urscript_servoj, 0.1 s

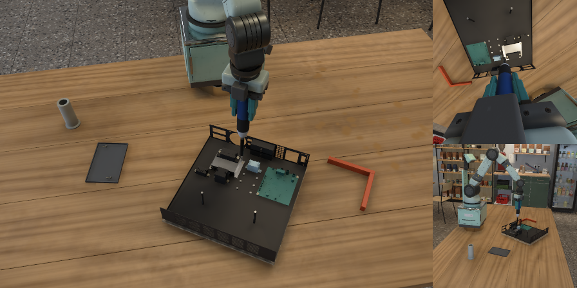R joints 10 25 14 116 -9 40 43, 419 -14 245, -1 0 -100, -53 -85 0, 32. Camera 1050 -164 892, -64 8 -76, 15 99 -2
servoj([0.1702, 0.4434, 0.2531, 2.0260, -0.1597, 0.6961, 0.7423])
rq_move(168)

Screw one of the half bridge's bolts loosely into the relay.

servoj([0.1992, 0.4458, 0.2844, 2.0313, -0.1841, 0.6942, 0.7621])
rq_move(253)
